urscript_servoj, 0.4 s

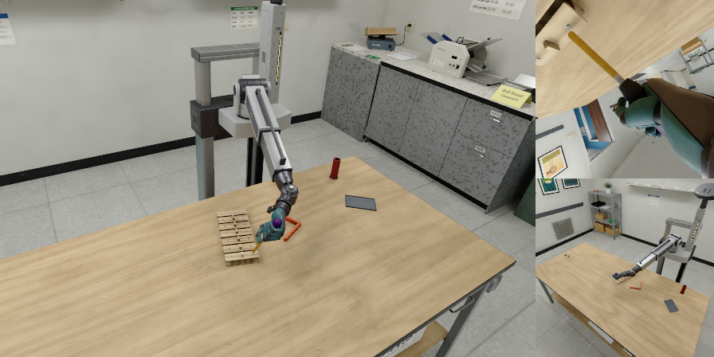R joints 16 74 206 -89 -37 -23, 783 -387 942, 8 -99 13, 83 -1 -55, 0, tips 35 65 102, 19 32 73, 5 29 74, -8 26 68, -20 28 66. Torso joints 675. Base. Camera 1592 -908 1815, -69 47 -55, 52 85 6
servoj([0.2862, 1.2950, 0.206, -1.5619, -0.6439, -0.4029])
rq_move(255)
set_thumb([0.035, 0.065, 0.102])
set_index([0.019, 0.032, 0.073])
set_middle([0.005, 0.029, 0.074])
set_ring([-0.008, 0.026, 0.068])
set_little([-0.020, 0.028, 0.066])
set_torso([0.675])
set_base([0.000, 0.000, 0.0000])

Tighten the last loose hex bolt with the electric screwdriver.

servoj([0.2915, 1.3048, 0.203, -1.5409, -0.6366, -0.4205])
set_thumb([0.035, 0.066, 0.102])
set_index([0.019, 0.031, 0.069])
set_ring([-0.008, 0.027, 0.063])
set_little([-0.018, 0.029, 0.052])
